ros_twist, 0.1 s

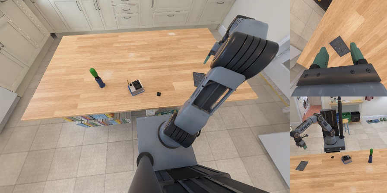R 402 -286 235, -20 18 -96, 65 76 0, 62. Base. Camera 4 159 654, 47 -5 -88, -11 -99 0

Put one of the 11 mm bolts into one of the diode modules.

twist: {linear: {x: 0.049, y: -0.038, z: -0.196}, angular: {x: 0.05, y: 0.09, z: -0.10}}
gripper: {position: 0.094}
cmd_vel: {linear: {x: 0.000, y: 0.000}, angular: {z: 0.00}}
